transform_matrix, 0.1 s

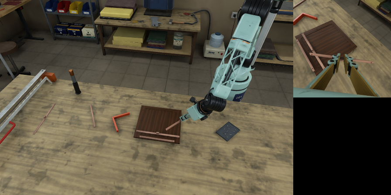R 220 -660 108, -50 -7 -86, -15 99 1, 16. Base. Camera 855 -1258 1120, -64 32 -70, 45 89 0
matrix: -0.851 -0.147 -0.504 0.220 -0.130 0.989 -0.068 -0.660 0.508 0.007 -0.861 0.108; gripper: 0.016
base: 0.000 0.000 0.000

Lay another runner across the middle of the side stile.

matrix: -0.918 -0.044 -0.394 0.202 -0.043 0.999 -0.012 -0.679 0.395 0.006 -0.919 0.111; gripper: 0.000
